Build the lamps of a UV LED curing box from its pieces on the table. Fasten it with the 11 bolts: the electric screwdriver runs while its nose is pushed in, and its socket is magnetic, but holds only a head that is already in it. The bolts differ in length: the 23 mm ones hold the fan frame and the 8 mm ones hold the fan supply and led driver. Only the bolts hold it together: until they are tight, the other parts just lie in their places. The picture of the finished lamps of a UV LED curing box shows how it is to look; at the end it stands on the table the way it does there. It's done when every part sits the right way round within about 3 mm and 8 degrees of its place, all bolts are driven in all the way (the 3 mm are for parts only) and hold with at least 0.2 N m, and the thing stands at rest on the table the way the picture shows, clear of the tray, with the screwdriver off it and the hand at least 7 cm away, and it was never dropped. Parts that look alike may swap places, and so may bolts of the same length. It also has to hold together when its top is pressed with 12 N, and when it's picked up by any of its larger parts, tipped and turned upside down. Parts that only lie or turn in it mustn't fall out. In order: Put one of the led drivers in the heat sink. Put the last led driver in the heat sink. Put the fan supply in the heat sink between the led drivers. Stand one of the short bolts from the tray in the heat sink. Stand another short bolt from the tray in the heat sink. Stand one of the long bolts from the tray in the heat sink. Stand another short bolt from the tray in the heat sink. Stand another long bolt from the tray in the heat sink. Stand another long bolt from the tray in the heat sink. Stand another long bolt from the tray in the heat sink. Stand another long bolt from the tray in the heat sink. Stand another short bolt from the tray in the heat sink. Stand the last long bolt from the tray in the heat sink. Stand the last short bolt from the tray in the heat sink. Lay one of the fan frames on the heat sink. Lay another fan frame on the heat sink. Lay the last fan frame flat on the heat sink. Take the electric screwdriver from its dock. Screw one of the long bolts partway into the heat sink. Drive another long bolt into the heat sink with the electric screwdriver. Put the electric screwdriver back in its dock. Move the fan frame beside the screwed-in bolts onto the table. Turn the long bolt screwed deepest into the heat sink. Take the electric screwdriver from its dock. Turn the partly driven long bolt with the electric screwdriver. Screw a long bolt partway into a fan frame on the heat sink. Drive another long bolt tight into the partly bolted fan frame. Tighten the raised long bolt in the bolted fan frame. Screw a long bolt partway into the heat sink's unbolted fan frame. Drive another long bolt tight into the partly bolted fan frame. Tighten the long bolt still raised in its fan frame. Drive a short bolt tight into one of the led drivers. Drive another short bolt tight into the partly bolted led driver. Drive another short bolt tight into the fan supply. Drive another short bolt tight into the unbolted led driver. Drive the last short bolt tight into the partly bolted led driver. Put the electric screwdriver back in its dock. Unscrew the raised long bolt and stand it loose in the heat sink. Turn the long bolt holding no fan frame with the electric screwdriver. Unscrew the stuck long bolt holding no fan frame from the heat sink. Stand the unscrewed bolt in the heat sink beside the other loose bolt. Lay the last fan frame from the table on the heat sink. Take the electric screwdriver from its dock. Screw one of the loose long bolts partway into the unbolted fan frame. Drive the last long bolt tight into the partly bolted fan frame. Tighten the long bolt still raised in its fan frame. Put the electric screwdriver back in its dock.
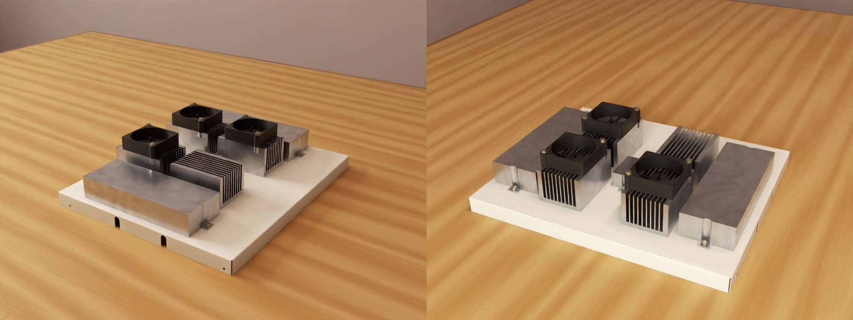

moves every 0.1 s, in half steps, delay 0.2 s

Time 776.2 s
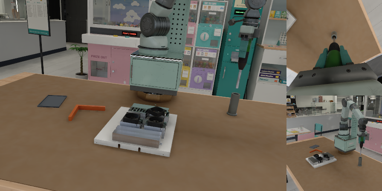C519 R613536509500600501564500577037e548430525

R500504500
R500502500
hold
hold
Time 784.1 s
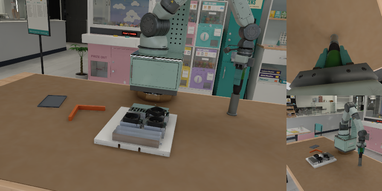C519 R613567509499600500564501577037e565443517

hold
hold
R500500500500500500521
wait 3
R500496500
R498482501
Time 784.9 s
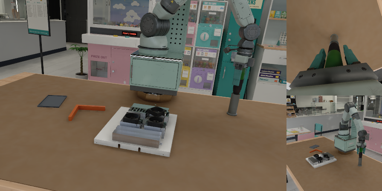C519 R613567509500600500564501577058e565443517

R498466501
R500450500
R502440499
R500434500
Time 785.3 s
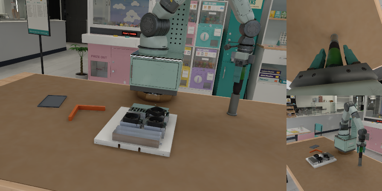C519 R613560509500600500564501577058e561440518

R498432501
R500434500
R501440497
R502454499
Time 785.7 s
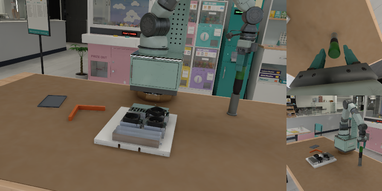C519 R613547509500600500564501577058e554434522

R501466502
R500482500
hold
hold
